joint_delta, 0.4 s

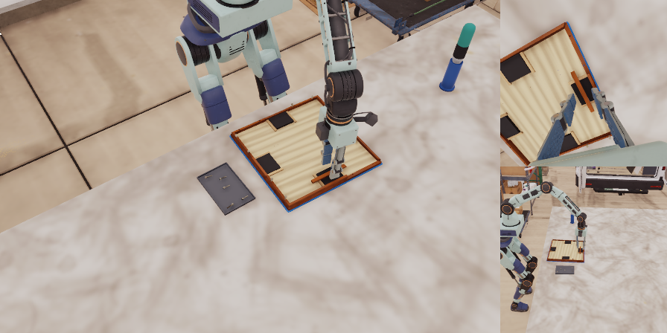R joints -2 57 -19 76 21 50 82, 623 -97 57, 0 0 -100, 97 -25 0, 40. Torso joints 355. Base. Camera 1214 -738 1099, -53 34 -78, 56 83 -1

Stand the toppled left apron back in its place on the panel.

R456528424482574529800535
